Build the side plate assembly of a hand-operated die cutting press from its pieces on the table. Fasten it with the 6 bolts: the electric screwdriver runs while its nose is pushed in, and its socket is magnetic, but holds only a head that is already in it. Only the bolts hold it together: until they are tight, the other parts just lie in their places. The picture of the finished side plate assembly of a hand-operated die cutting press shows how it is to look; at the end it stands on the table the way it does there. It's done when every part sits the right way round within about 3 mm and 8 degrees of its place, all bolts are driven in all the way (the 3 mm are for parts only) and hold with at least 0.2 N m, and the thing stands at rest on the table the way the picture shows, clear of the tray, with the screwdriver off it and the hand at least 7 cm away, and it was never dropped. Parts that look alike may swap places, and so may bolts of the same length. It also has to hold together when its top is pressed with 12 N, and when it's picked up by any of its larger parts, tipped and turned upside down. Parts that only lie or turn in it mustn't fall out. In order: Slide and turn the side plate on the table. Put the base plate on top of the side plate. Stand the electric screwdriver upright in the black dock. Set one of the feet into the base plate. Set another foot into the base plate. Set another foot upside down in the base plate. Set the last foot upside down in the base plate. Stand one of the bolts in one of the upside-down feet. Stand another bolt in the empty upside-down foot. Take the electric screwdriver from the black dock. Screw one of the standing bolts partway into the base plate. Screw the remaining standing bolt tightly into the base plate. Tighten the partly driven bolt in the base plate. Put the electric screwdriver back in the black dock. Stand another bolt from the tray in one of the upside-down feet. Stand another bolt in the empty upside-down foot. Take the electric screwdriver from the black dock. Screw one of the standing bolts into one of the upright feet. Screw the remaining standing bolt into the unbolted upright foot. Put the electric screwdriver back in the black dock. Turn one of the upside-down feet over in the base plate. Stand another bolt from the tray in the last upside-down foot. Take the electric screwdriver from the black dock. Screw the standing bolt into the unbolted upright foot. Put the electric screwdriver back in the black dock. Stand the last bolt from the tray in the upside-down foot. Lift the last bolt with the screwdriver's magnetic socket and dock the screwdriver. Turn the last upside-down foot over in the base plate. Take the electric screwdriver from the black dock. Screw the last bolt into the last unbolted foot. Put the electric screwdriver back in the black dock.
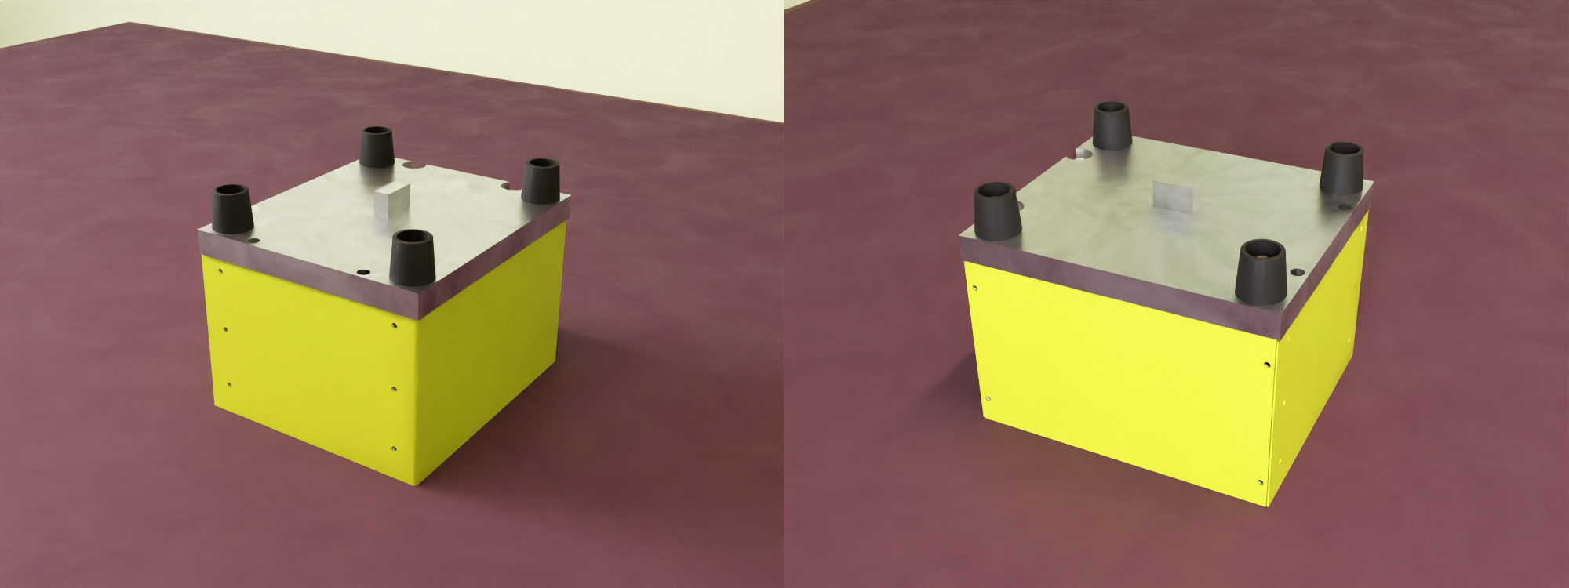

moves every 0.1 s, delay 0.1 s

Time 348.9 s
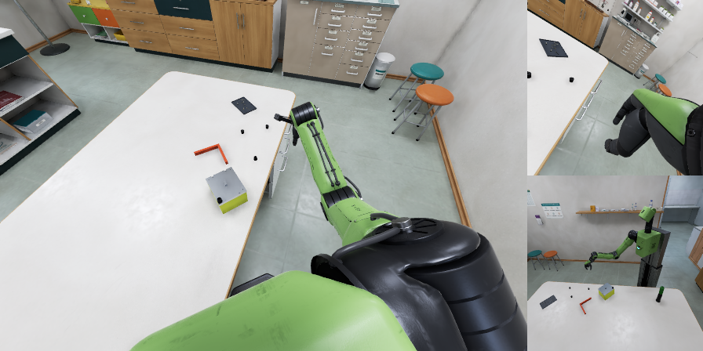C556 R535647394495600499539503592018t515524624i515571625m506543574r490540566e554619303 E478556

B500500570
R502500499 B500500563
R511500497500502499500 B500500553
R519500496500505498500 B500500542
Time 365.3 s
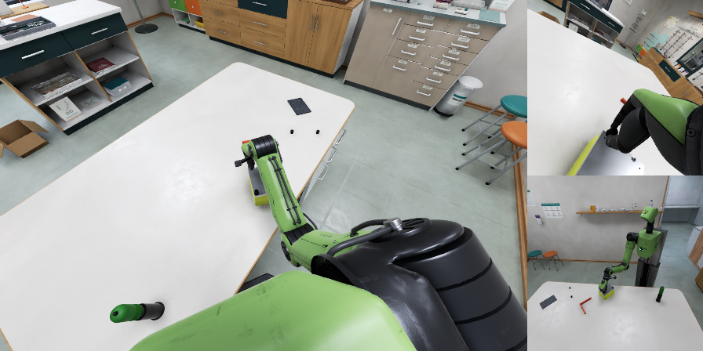C556 R487657368501600501462499592006t516530624i516558626m507545563r490544556e525632283 E478556

R500512498
R500509499
R500507499
R500504500
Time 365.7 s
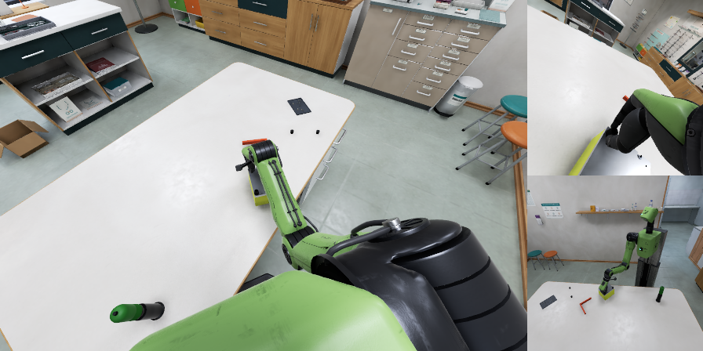C556 R487661367501600501462499592006t516530624i516558626m507545563r490544556e526632281 E478556

R500502500
R500501500
hold
hold
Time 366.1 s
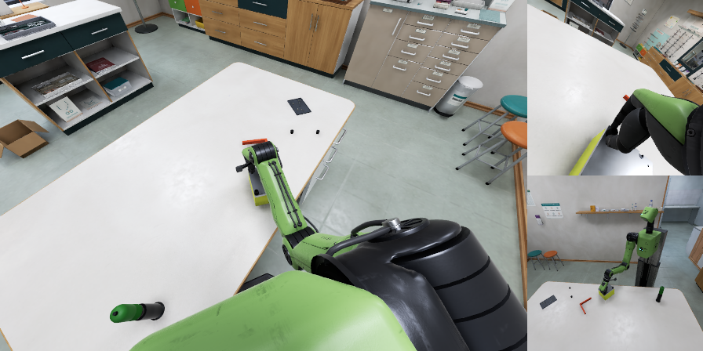C556 R487662367501600501462499592006t516530624i516558626m507545563r490544556e526632281 E478556

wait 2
Rt501506498i501494498
Rt500502499i500498499
Rt500499500i500501500
Rt500498500i500502500
Rt500497500i500503500
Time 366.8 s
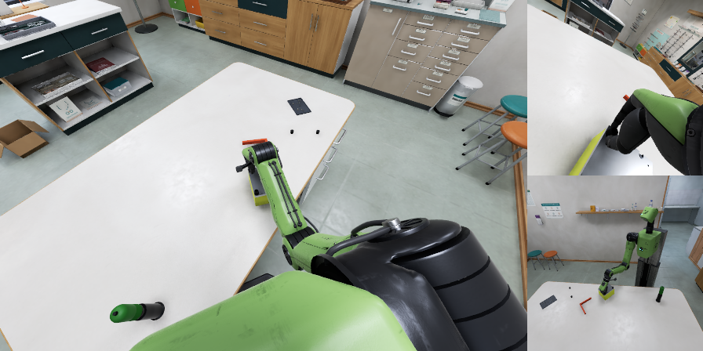C556 R487662367501600501462499592008t516529624i516559626m507545563r490544556e526632281 E478556

Rt500496500i499504500
Rt500493500i499510500m500498503r500498504
Rt500497500m500499503r500497506
Rm500499507r500498507
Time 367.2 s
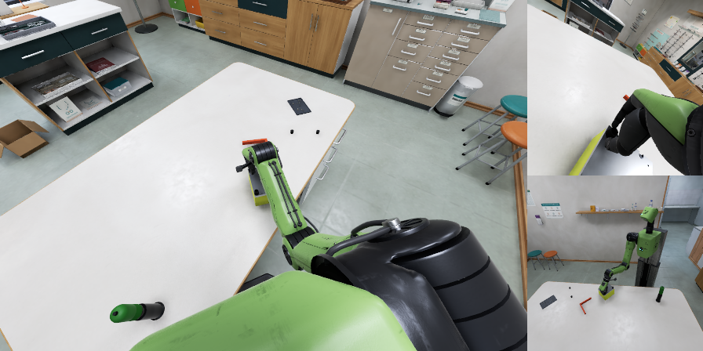C556 R487662367501600501462499592015t515525624i515564626m507544564r490543556e526632281 E478556

Rm500501505r500499506
R500499500m500500503
R500493500m500500502r500500503
R499485501m500500502
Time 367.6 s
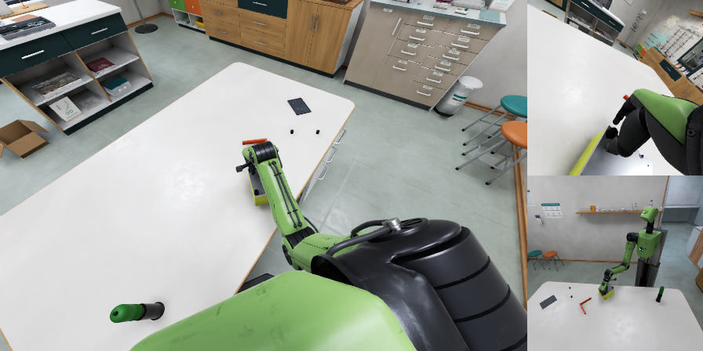C556 R487662367501600501462499592019t515524624i515571626m507544570r490540565e526632281 E478556

R499476501m500500502r500500501
R499471501m500500502
R500475500m500500502
R500482500m500500502
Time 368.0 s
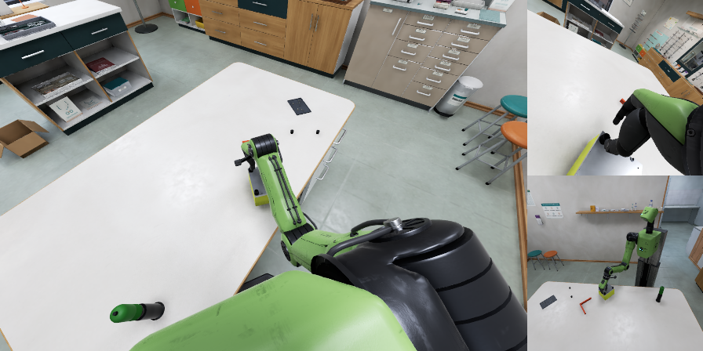C556 R487653368500600501462499592018t515524624i515571626m507543572r490541566e525631283 E478556

R500491500
hold
hold
hold
hold
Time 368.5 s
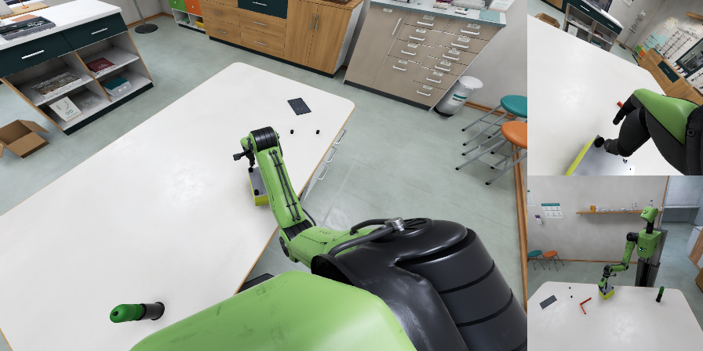C556 R487648368500600501462499592018t515524624i515571626m507543574r490541566e524630285 E478556

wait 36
R502502501500502501500
R506505502498504501500
R512509505496507500500
R518511508495511500500
R524513510494514500500
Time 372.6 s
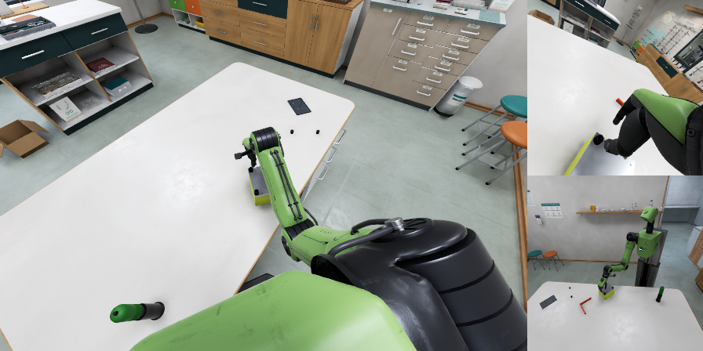C556 R489650369500600498467502594018t515524624i515571626m507543574r490541566e526630286 E478556

R528513511494516500500
R529512511494517500500
R529512510494517500500t499499500
R530512510495517499500
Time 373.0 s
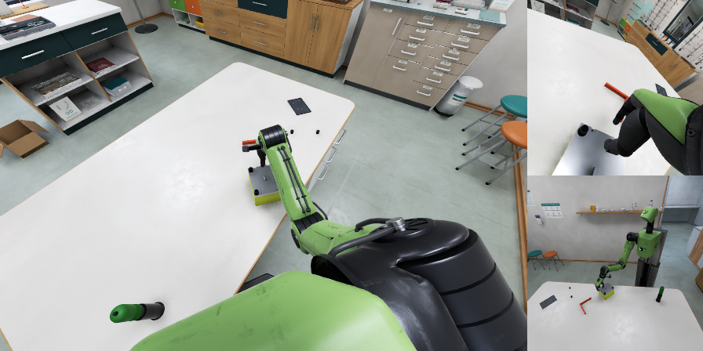C556 R500656373498599489489510599018t515524624i515571626m507543574r490541566e533629290 E478556

R531511510495517499500
R532510509496517499500
R532509508497517499500
R533507508497517499500
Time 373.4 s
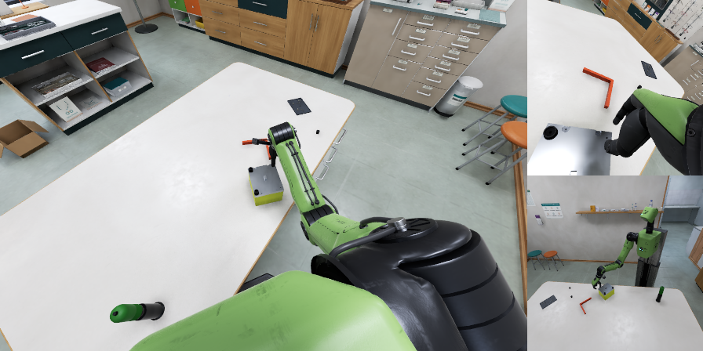C556 R513661377495598483515518597019t515523624i515571626m507543574r490541566e539627295 E478556

R533506508497517499500
R534505507498517499500
R534505506498518499500
R535504506499518498500
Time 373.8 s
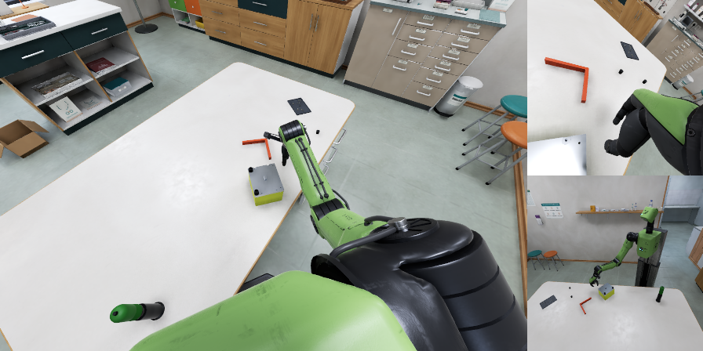C556 R527664380492598480539521590019t515523624i515571626m507543574r490541566e546625298 E478556

R535503506499517498500
R536503505500517498500
R536502504500518498500
R536500503500518498500
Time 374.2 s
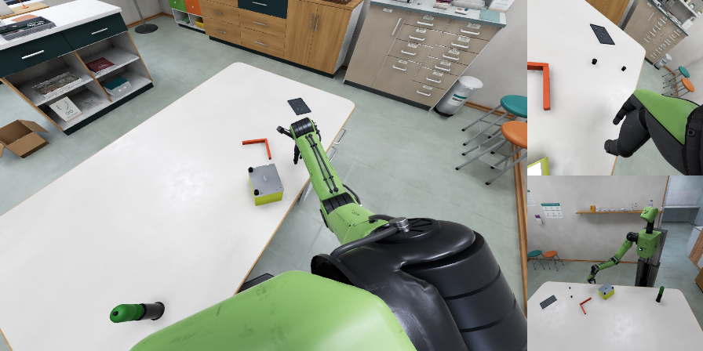C556 R541665382489598482561521576019t515523624i515571626m507543574r490541566e553622301 E478556

R536498503501517498500
R536498503501517497500
R535499502501518498500
R535498501502518497500
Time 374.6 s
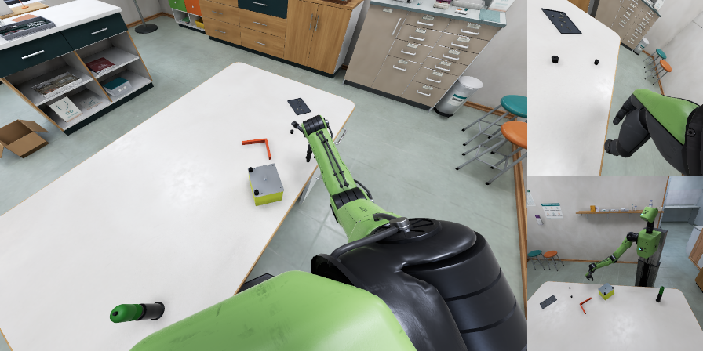C556 R556665384487598485580519557019t515523624i515571626m507543574r490541566e559618303 E478556

R537496500502517497500i500501499
R537495499502517497500
R537494498503517497500
R536494498503517496500
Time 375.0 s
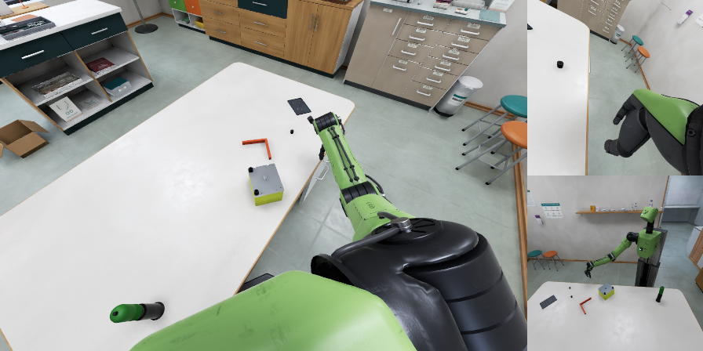C556 R572664384488599491593514535019t515523624i515571625m507543574r490541566e564615305 E478556

R535493498503517497500
R535491498503517497500
R535490497503517496500
R536489495504517496500
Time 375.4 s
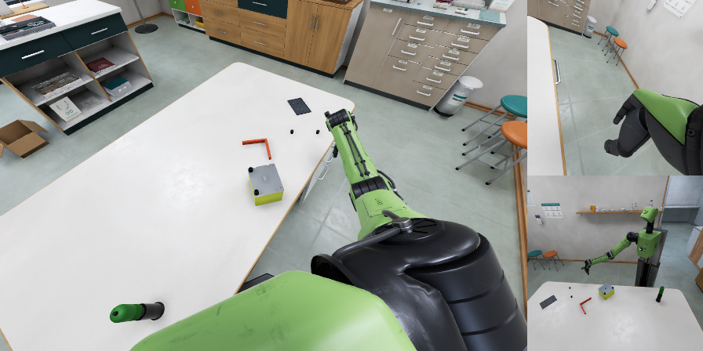C556 R587661384492600499599509511020t515523624i515571625m507543574r490541566e570610307 E478556

R536489494504517496500
R534491494504516496500
R531492493504515496500
R523492494503511497500
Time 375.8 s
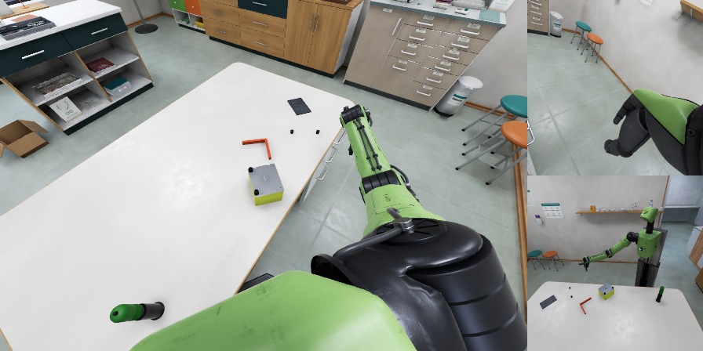C556 R602657382498600506599503486020t515523624i515571625m507543574r490541566e575606308 E478556

R514494496502507498500
R508496497501504499500
hold
hold
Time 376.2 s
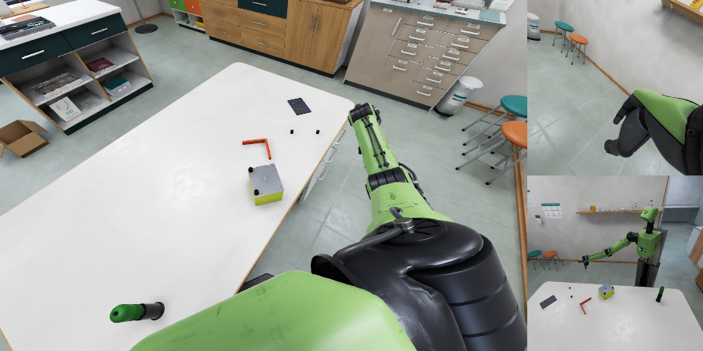C556 R610655381502600509597500474020t515523624i515571625m507543574r490541566e578604308 E478556

R499500499500500500500
hold
hold
R498500501 B500500504
R495500502501499501500 B500500509
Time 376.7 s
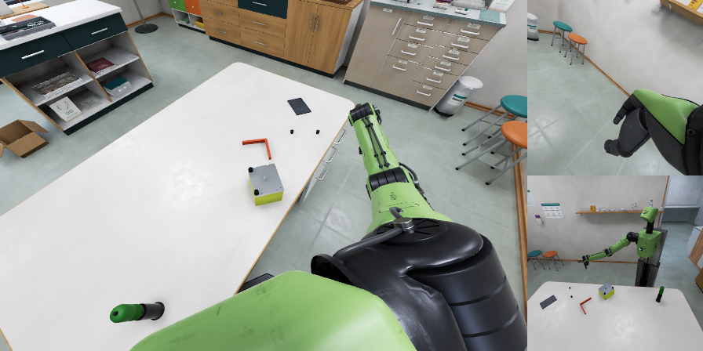C556 R610655381502600509596500474020t515523624i515571625m507543574r490541566e578604308 E478556

R491499504501498501500 B499500515
R488499505501497501500 B499500520
R487498505501497501500 B499500526
R487499505501497502500 B499500531
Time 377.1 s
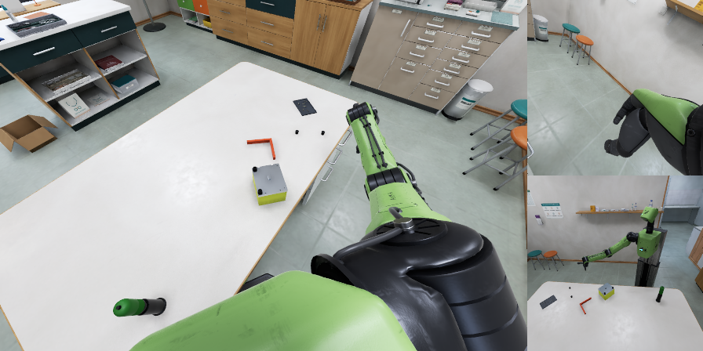C556 R606655382501599510597502476020t515523624i515571625m507543574r490541566e577604308 E478556

R487500505500497502500 B499500535
R488499505500497502500 B499500540
R488499504501497501500 B498500545
R488499504501498501500 B498500549
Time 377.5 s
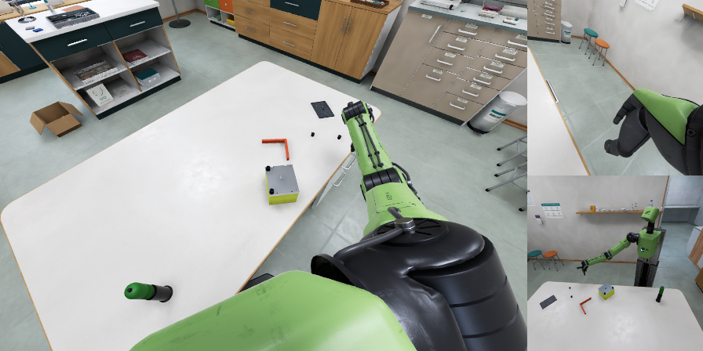C556 R601654384498599510598504480020t515523624i515571625m507543574r490541566e574605309 E478556

R489499504501498502500 B498500553
R489499505501498502500 B498500558
R489499505501497501500 B498500562
R489499504500497501500 B498500566
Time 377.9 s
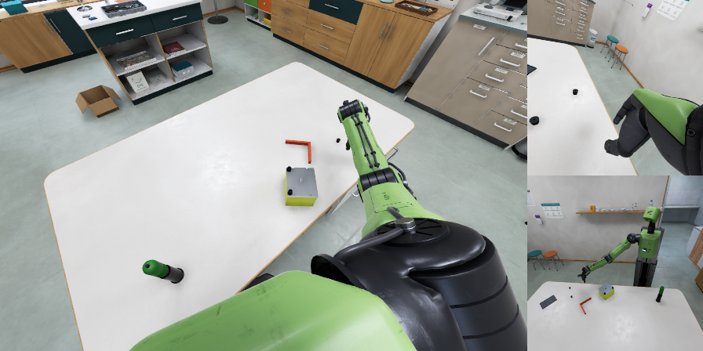C556 R596654386495599512598507484020t515523624i515571625m507543574r490541566e573606309 E478556

R490499503500498501500 B498500569
R491499503501498501500 B497500572
R492499503501498501500 B497500575
R492500502 B497500578
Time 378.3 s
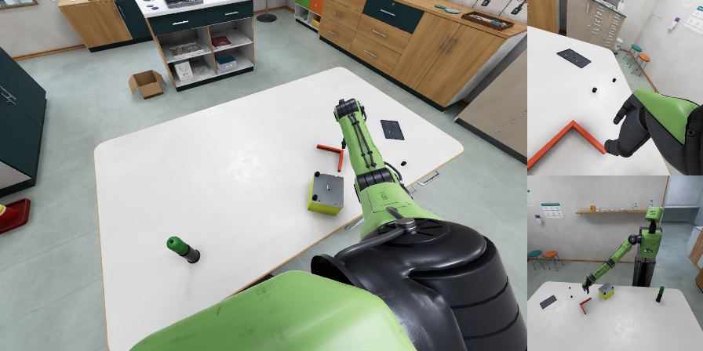C556 R592654388493599512599509487020t515523624i515571625m507543574r490541566e571607310 E478556

R492500502500499501500 B497500580
R493500503500498501500 B497500582
R494499502 B497500584
R495499502500499501500 B497500586
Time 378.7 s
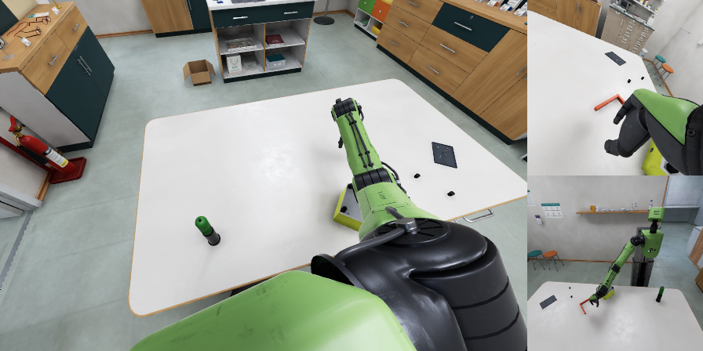C556 R589654389491599512599510490020t515523624i515571625m507543574r490541566e570607310 E478556

R495499501 B497500587
R496500501501499500500 B497500588
R497500501501499500500 B497500588
R498499501 B497500589
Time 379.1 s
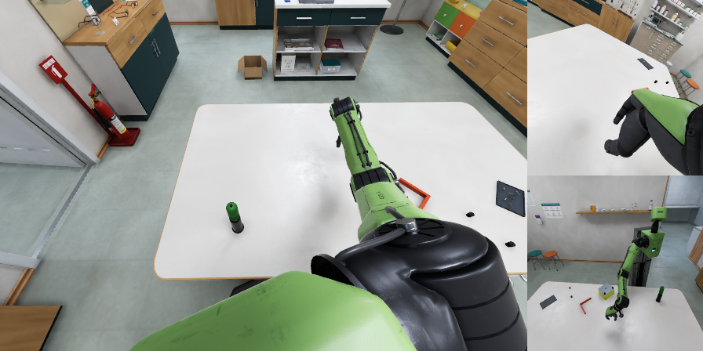C556 R587654389490599513599511491020t515523624i515571625m507543574r490541566e569607310 E478556

B497500588
R499500500 B496500588
B496500587
R501500499 B497500586
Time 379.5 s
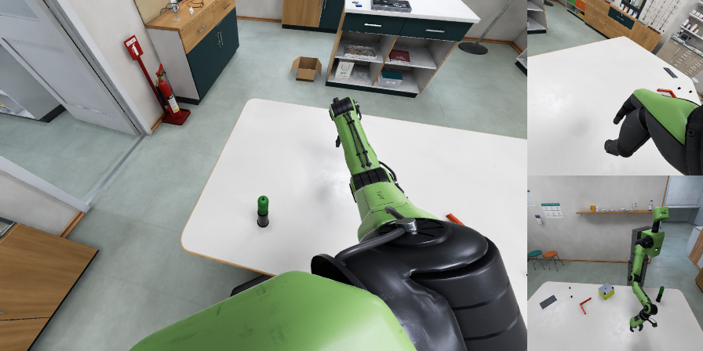C556 R586654390490599513599511492020t515523624i515571625m507543574r490541566e569607310 E478556

R502499499 B497500584
R503500499500501500500 B497500583
R504500498 B497500580
R505500498500501499500 B497500578
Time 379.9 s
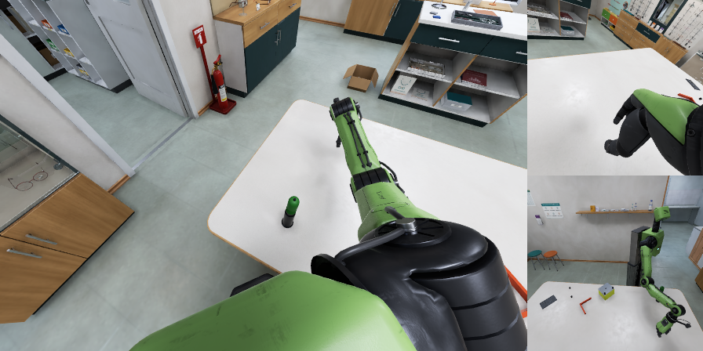C556 R587654389490599513599511491020t515523624i515571625m507543574r490541566e569607310 E478556

R506500497500501499500 B497500575
R506500497500502499500 B497500572
R506500497 B498500568
R507500497499502499500 B498500565
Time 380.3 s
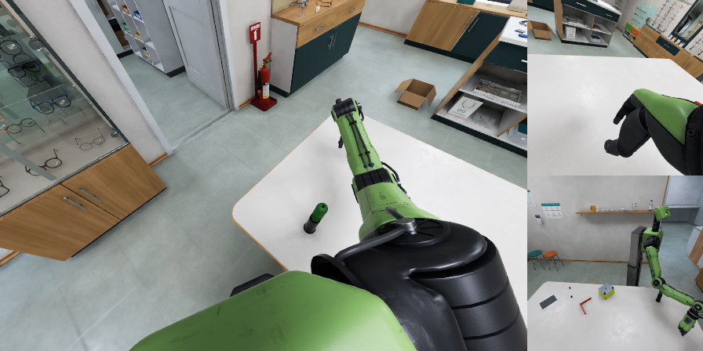C556 R590654389492599513599510489020t515523624i515571625m507543574r490541566e570607310 E478556

R508500497499502499500 B498500561
R508500497500502499500 B497500557
R509500496500502499500 B498500553
R510500496500502499500 B498500549
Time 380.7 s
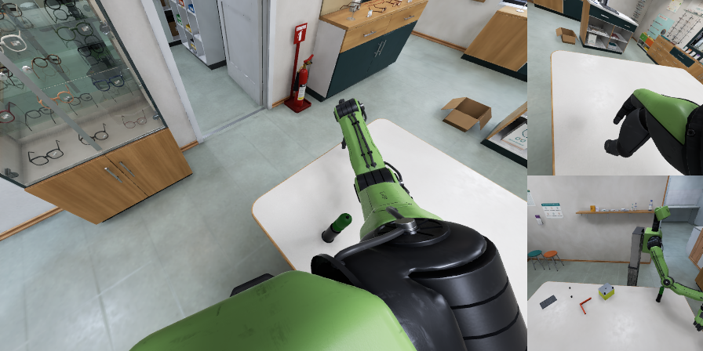C556 R593654387493599512599508486020t515523624i515571625m507543574r490541566e572606310 E478556

R510500496499502498500 B498500544
R511500496499502498500 B498500539
R512500495499503498500 B499500534
R511501495 B499500529
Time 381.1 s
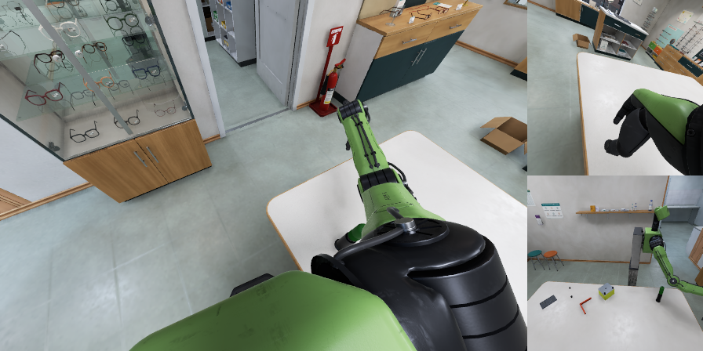C556 R598654385496599511598506483020t515523624i515571625m507543574r490541566e574606309 E478556

R511501496500503498500 B499500524
R512500495500503498500 B499500519
R513500495499503498500 B499500514
R513501494499503499500 B500500508
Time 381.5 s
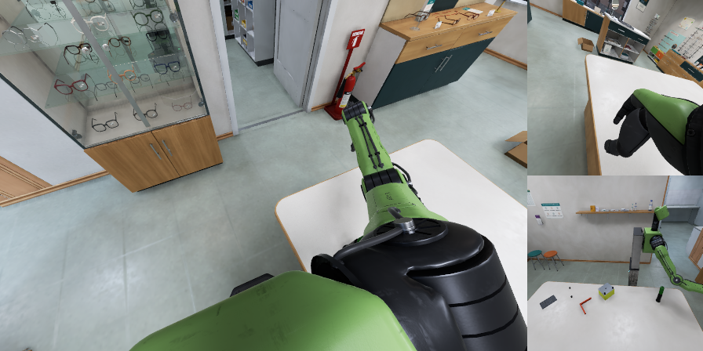C556 R603654384499599511598503479020t515523624i515571625m507543574r490541566e576605308 E478556

R513501495499503499500 B500500503
R512501495499503498500 B497500499
R511500495 B492500496
R510500494499502499500 B486500494
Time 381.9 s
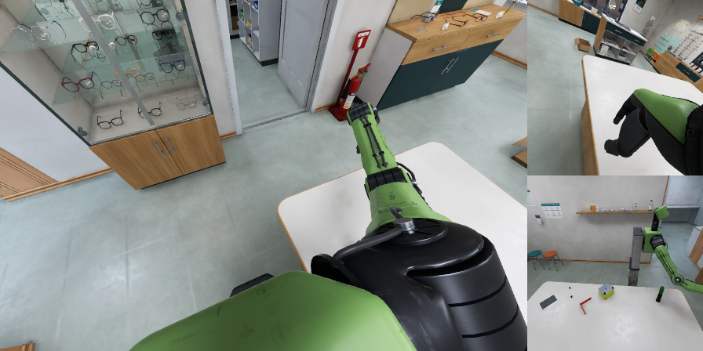C557 R608655381502600509597501475020t515523624i515571625m507543574r490541566e577604308 E478556

R508499495 B480500492
R505499497500501499500 B475500490
R504500497500501499500 B470500489
R505500497 B464500487
